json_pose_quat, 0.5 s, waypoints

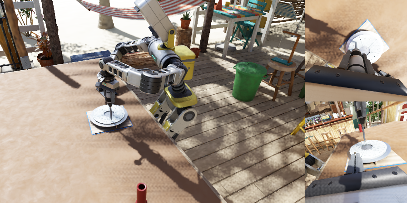R 379 -33 81, -14 98 -12, 99 14 0, 2. L 406 179 185, 0 0 -100, 62 -79 0, 33. Base. Camera 498 1232 873, -25 -79 -55, -96 28 4
{"right": {"position": [0.379, -0.033, 0.081], "rotation": [0.500, -0.491, -0.567, -0.434], "gripper": 0.002}, "left": {"position": [0.406, 0.179, 0.185], "rotation": [0.001, -0.945, -0.326, 0.001], "gripper": 0.033}, "base": [0.000, 0.000, 0.000]}

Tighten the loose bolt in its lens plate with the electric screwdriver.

{"right": {"position": [0.379, -0.034, 0.081], "rotation": [0.499, -0.491, -0.568, -0.434], "gripper": 0.000}, "left": {"position": [0.409, 0.179, 0.180], "rotation": [0.001, -0.945, -0.326, 0.000], "gripper": 0.023}}
